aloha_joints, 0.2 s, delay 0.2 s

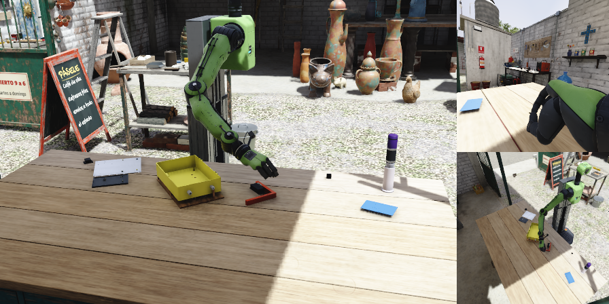R joints -11 59 59 8 99, 463 -649 886, 63 11 -77, 59 -71 38, 0, tips 18 41 105, 19 54 107, 7 44 66, -10 41 59. Torso joints 757. Base. Camera 929 -2110 1590, -38 85 -37, 92 39 -3
[-0.199, 1.027, 1.030, 0.131, 1.730, 0.00, 0.018, 0.041, 0.105, 0.019, 0.054, 0.107, 0.007, 0.044, 0.066, -0.010, 0.041, 0.059, 0.757, 0.000, 0.000, 0.000]

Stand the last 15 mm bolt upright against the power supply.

[-0.065, 0.906, 1.251, -0.220, 1.790, 0.00, 0.018, 0.043, 0.105, 0.019, 0.051, 0.105, 0.007, 0.044, 0.066, -0.010, 0.041, 0.059, 0.757, 0.000, 0.000, 0.000]
